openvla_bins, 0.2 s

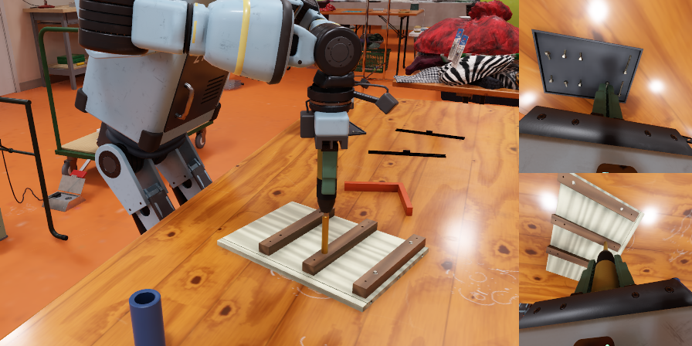R 109 14 807, 2 93 37, -7 37 -93, 32. L 251 -141 1578, 2 93 37, 16 36 -92, 2. Base. Camera 471, -2 -93 -37

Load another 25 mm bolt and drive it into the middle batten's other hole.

128 128 128 128 128 128 0 128 128 128 128 128 128 1 128 128 128
